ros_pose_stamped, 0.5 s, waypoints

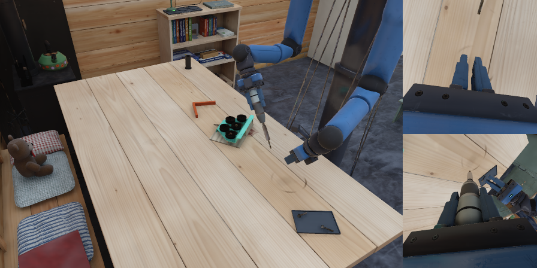R 405 -29 253, 1 64 -77, -66 58 47, 36. L 403 194 135, 3 -56 -83, -100 -7 1, 13. Base. Camera 1120 784 891, -39 -70 -60, -88 48 1
right_pose: {position: {x: 0.4050, y: -0.0290, z: 0.2532}, orientation: {x: -0.332, y: 0.880, z: 0.316, w: 0.124}}
right_gripper: {position: 0.0360}
left_pose: {position: {x: 0.4031, y: 0.1940, z: 0.1347}, orientation: {x: 0.699, y: -0.652, z: 0.212, w: 0.205}}
left_gripper: {position: 0.0126}
base: {forward: 0.0000, left: 0.0000, turn_left: 0.000}

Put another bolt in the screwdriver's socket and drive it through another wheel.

right_pose: {position: {x: 0.4279, y: -0.1589, z: 0.2636}, orientation: {x: -0.282, y: 0.954, z: 0.092, w: 0.035}}
right_gripper: {position: 0.0000}
left_pose: {position: {x: 0.4158, y: 0.3364, z: 0.0993}, orientation: {x: 0.827, y: -0.548, z: 0.094, w: 0.086}}
base: {forward: -0.0001, left: -0.0001, turn_left: 0.000}
